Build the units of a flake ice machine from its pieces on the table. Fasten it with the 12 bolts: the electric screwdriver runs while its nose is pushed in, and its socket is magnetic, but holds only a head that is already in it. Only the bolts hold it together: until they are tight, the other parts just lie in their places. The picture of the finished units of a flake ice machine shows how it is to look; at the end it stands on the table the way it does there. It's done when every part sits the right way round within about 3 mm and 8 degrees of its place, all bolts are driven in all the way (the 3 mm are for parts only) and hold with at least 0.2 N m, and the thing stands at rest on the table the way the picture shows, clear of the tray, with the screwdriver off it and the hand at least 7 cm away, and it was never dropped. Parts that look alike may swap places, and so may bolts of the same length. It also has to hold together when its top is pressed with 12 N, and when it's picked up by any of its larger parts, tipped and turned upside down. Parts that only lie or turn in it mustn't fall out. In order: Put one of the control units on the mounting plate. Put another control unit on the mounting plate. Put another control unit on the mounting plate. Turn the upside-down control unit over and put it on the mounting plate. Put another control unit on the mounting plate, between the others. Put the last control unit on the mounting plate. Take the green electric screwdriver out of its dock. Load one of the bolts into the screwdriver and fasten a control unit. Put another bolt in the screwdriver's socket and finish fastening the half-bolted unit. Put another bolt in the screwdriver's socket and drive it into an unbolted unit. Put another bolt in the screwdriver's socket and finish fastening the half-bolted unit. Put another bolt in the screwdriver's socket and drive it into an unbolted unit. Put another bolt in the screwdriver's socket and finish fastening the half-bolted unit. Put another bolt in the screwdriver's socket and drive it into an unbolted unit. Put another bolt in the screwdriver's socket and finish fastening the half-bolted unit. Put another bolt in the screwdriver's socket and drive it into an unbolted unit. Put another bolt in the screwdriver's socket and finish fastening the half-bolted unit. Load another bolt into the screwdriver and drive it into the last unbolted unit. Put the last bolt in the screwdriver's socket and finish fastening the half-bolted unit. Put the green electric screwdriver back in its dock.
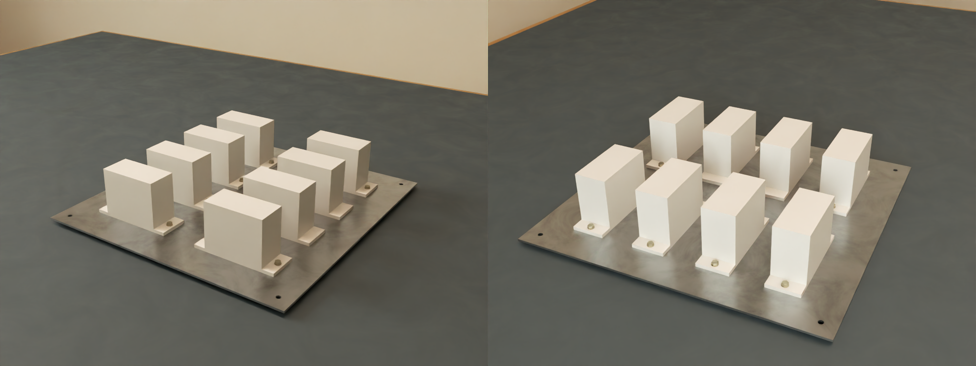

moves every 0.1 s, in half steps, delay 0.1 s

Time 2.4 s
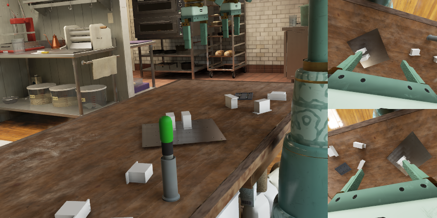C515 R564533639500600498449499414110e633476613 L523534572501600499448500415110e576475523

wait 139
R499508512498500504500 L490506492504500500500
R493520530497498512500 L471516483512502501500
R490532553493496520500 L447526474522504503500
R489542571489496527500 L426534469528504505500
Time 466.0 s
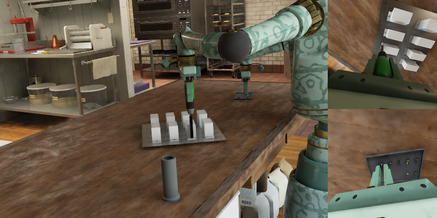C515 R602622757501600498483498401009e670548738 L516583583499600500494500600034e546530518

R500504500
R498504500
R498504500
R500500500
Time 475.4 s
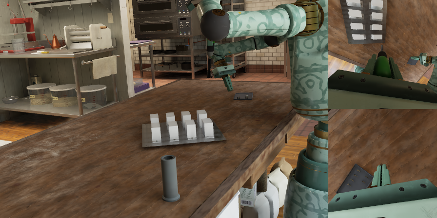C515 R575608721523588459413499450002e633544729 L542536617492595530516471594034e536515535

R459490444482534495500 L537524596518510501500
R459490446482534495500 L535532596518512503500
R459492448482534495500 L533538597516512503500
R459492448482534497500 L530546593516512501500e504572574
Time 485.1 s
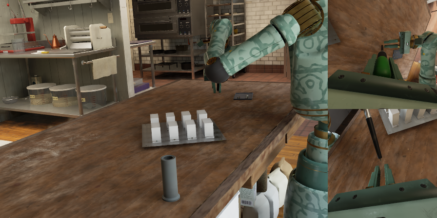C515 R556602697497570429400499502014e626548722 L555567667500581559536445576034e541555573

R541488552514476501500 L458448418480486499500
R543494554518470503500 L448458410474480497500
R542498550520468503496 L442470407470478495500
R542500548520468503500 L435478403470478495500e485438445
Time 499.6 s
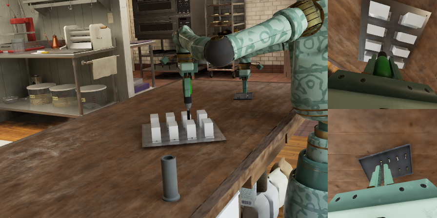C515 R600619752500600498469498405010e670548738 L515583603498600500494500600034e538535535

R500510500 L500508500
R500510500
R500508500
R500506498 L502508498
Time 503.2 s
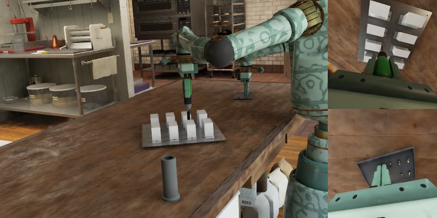C515 R601622752500600498469498405002e671549738 L515584603498600500494500600034e538536535

hold
hold
hold
hold
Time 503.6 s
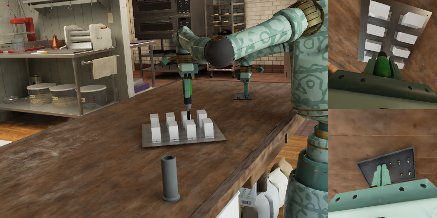C515 R601622752500600498469498405002e671549738 L515584603498600500494500600034e538536535

hold
hold
hold
hold
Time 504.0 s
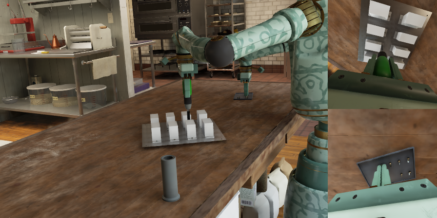C515 R601622752500600498469498405002e671549738 L515584603498600500494500600034e538536535

hold
hold
hold
hold
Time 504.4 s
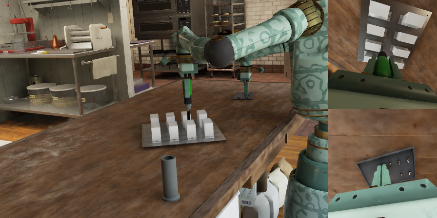C515 R601622752500600498469498405002e671549738 L515584603498600500494500600034e538536535

hold
hold
hold
hold
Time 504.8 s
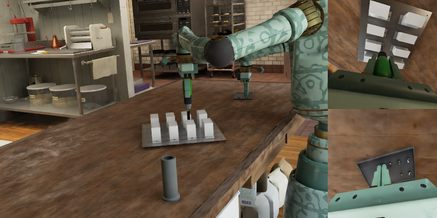C515 R601622752500600498469498405002e671549738 L515584603498600500494500600034e538536535

hold
hold
hold
hold
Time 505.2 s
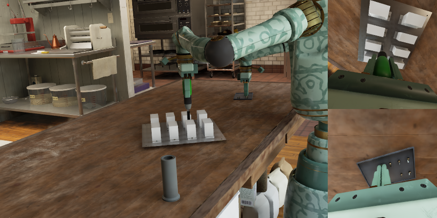C515 R601622752500600498469498405002e671549738 L515584603498600500494500600034e538536535

hold
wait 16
R498494496 L500500500
R492478490500504498500 L502478502
R485464481498512492500 L505452514
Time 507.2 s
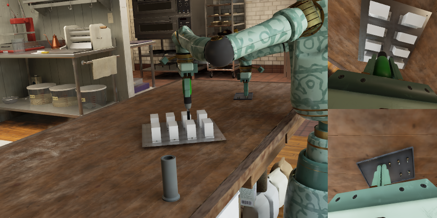C515 R600621751500600498468499405002e671549738 L515582603498600500494500600034e538535535

R479464469495522486500 L514426533
R472470459491530482500 L525418553506504502500
R466474454489534482500 L537424570516510505500
R464476452489534482500 L548436578522516507500
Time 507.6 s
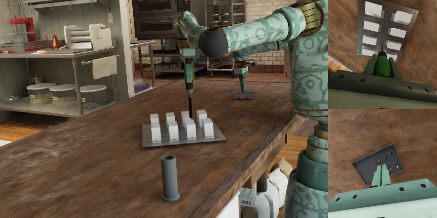C515 R596615745509599493452498412002e664548738 L518569612497600503496497600034e535529540

R464480450489532482500 L554450582526518509500
R462482452487532483500 L558464585528518509500
R458484450485534485500 L566476589530520507500
R458484450485534487500 L572484591530520507500
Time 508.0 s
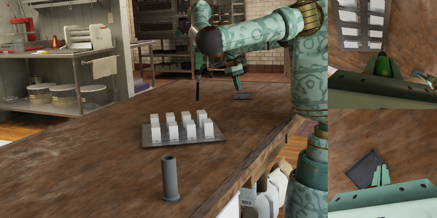C515 R586610733519596479430498429002e647546735 L532559632493596525512476596034e533529550

R459486448483534487500 L574494593530520505500e503548554
R462488450483532489500 L572506591530520505500
R458488450483532489500 L572512593530522503500
R457488448482534491500 L568518591530522503500
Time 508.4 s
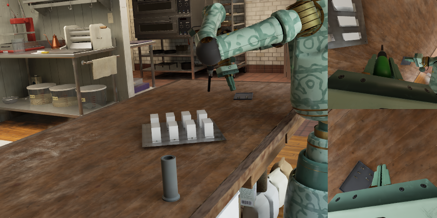C515 R579608723521591464416498446002e639545732 L545559649494590544525459588034e533537559

R455488446482534491500 L556526581526518503500
R455488446482534493500 L539532564520514501500
R455490444482532495500 L520532545512508499500
R455492442480534495500 L507526528506504500500
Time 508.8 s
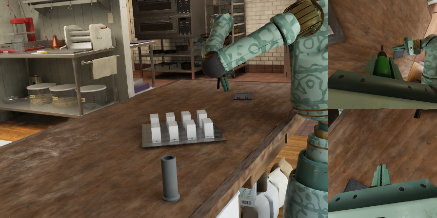C515 R569606712516584448405498469002e630545727 L556565665500582558535446576034e538550569

R455492442480534497500 L503512512e510520510
R459494448480532499500 L500502502
R468496453482528499500
R476498459486524499500
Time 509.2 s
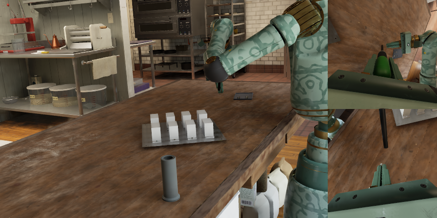C515 R560605700504575434400498492002e627548723 L556568668501581559536445575034e540554572

R482500465490516500500
R489500473494508502500
hold
R500498496
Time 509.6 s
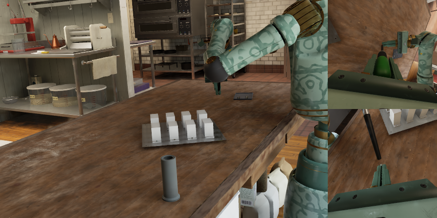C515 R557605693497570429400498502002e628551722 L556568668500581559536445575034e540554572

hold
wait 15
L500498500
L500502502
L502506504502498502500
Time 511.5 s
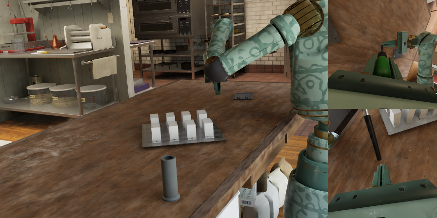C515 R557605693497570429400498502002e628551722 L556568668500581559536445575034e540554572

L502508506
L500506506
L500504504
L500502502
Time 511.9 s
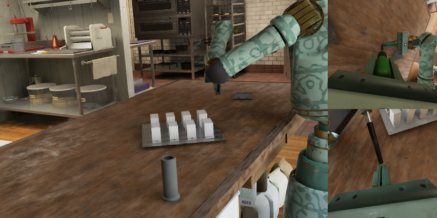C515 R557605693497570429400498502002e628551722 L556570669499580559536445575034e542556572

L502500502500500500500
L502500502
L500502502
hold
